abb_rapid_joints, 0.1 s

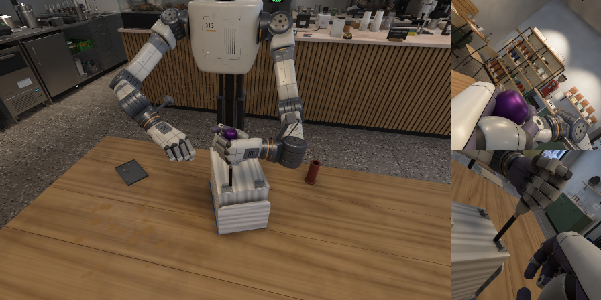R joints 52 25 -52 82 79 -51 -30, 626 -4 261, 13 31 -94, 40 86 33, 4, tips 18 33 106, 18 61 108, 6 43 74, -10 40 66, -21 39 60. L joints 37 15 -10 66 113 -75 9, 608 82 370, -44 -89 9, -90 43 -9, 0, tips 36 -65 102, 20 -35 72, 5 -34 71, -9 -32 64, -22 -31 61. Torso joints 798. Base. Camera 1104 223 712, -77 -16 -62, -21 98 0
T_ROB_R: MoveAbsJ [52.1,25.4,-51.7,82.5,79.3,-51.0,-30.5], vmax, fine, tool0;
T_ROB_R: g_MoveTo 3.8;
T_ROB_R: Set_thumb [17.6,33.2,106.1];
T_ROB_R: Set_index [18.3,60.8,108.1];
T_ROB_R: Set_middle [6.5,43.3,73.9];
T_ROB_R: Set_ring [-10.3,39.9,65.9];
T_ROB_R: Set_little [-21.5,38.8,59.5];
T_ROB_L: MoveAbsJ [36.7,15.2,-10.4,66.3,113.2,-74.8,8.8], vmax, fine, tool0;
T_ROB_L: g_MoveTo 0.0;
T_ROB_L: Set_thumb [36.4,-65.2,101.9];
T_ROB_L: Set_index [19.6,-34.9,72.0];
T_ROB_L: Set_middle [5.5,-34.1,70.8];
T_ROB_L: Set_ring [-9.2,-31.7,63.9];
T_ROB_L: Set_little [-21.7,-30.8,61.0];
Set_torso [797.9];
Set_base [0.0,0.0,0.0];

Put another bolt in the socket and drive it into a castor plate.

T_ROB_R: MoveAbsJ [47.4,31.2,-51.1,90.0,72.3,-47.5,-19.5], vmax, fine, tool0;
T_ROB_R: g_MoveTo 3.7;
T_ROB_R: Set_thumb [17.8,33.9,106.2];
T_ROB_R: Set_index [18.3,60.7,108.0];
T_ROB_R: Set_middle [6.5,43.2,73.8];
T_ROB_R: Set_ring [-10.4,40.1,65.5];
T_ROB_R: Set_little [-21.1,39.3,59.1];
T_ROB_L: MoveAbsJ [37.9,15.5,-10.2,68.7,113.3,-74.8,10.9], vmax, fine, tool0;
T_ROB_L: Set_thumb [34.2,-70.8,98.6];
T_ROB_L: Set_index [21.4,-42.9,54.0];
T_ROB_L: Set_middle [7.4,-44.8,56.2];
T_ROB_L: Set_ring [-10.5,-41.7,55.9];
T_ROB_L: Set_little [-21.7,-41.6,48.7];
